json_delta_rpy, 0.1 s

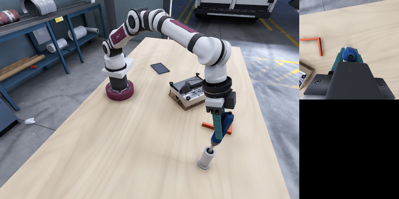R 522 -319 217, 33 -10 -94, -28 -96 1, 29. Camera 400 -648 591, -23 71 -66, 95 30 0

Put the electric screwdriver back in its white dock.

{"arm": {"position": {"x": 0.0, "y": 0.2, "z": -5.6}, "grip": 0.01}}
